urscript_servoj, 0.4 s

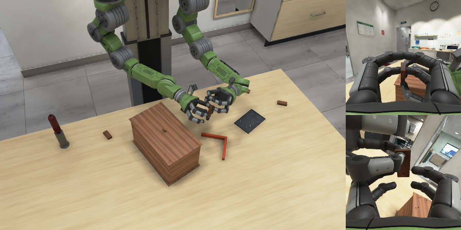R joints -28 -43 83 57 -2 -15 73, 596 68 1018, 89 45 -10, 44 -78 44, 31, tips 18 -23 131, 18 23 131, -18 23 131, -18 -23 131. L joints 14 -25 77 41 131 -88 24, 581 83 1080, 48 -84 26, -87 -50 0, 0, tips 18 7 130, 18 -4 130, -18 -11 130, -18 10 130. Torso joints 682. Base. Camera 1302 -356 1988, -61 22 -76, 34 94 0
servoj([-0.4895, -0.7527, 1.4544, 1.0008, -0.0412, -0.2659, 1.2751]) # right
rq_move(193) # right
set_thumb([0.018, -0.023, 0.131]) # right
set_index([0.018, 0.023, 0.131]) # right
set_middle([-0.018, 0.023, 0.131]) # right
set_ring([-0.018, -0.023, 0.131]) # right
servoj([0.2457, -0.4282, 1.3352, 0.7069, 2.2812, -1.5397, 0.4190]) # left
rq_move(255) # left
set_thumb([0.018, 0.007, 0.130]) # left
set_index([0.018, -0.004, 0.130]) # left
set_middle([-0.018, -0.011, 0.130]) # left
set_ring([-0.018, 0.010, 0.130]) # left
set_torso([0.682])
set_base([0.000, 0.000, 0.0000])

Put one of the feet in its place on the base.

servoj([-0.4898, -0.7534, 1.4556, 1.0033, -0.0431, -0.2684, 1.2781]) # right
rq_move(217) # right
set_thumb([0.018, -0.017, 0.131]) # right
set_index([0.018, 0.015, 0.131]) # right
set_middle([-0.018, 0.017, 0.131]) # right
set_ring([-0.018, -0.015, 0.131]) # right
servoj([0.2457, -0.4292, 1.3375, 0.7084, 2.2805, -1.5387, 0.4212]) # left
set_thumb([0.018, 0.004, 0.127]) # left
set_index([0.018, 0.003, 0.126]) # left
set_middle([-0.018, -0.003, 0.126]) # left
set_ring([-0.018, 0.003, 0.126]) # left
set_torso([0.681])
set_base([0.000, 0.000, 0.0002])
